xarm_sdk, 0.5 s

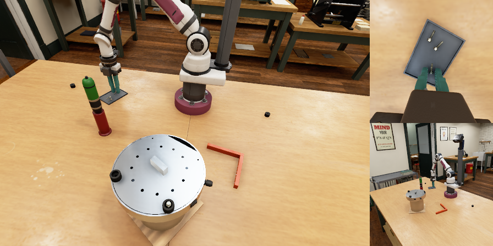R -13 -376 16, 0 -1 -100, -11 -99 1, 14. Camera 715 33 552, -72 -6 -69, -13 99 5
arm.set_servo_cartesian([-13.4, -376.3, 15.5, 179.7, -0.1, -6.1])
arm.set_gripper_position(150)

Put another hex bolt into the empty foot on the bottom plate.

arm.set_servo_cartesian([-12.9, -377.1, 20.0, 179.7, -0.1, -6.1])
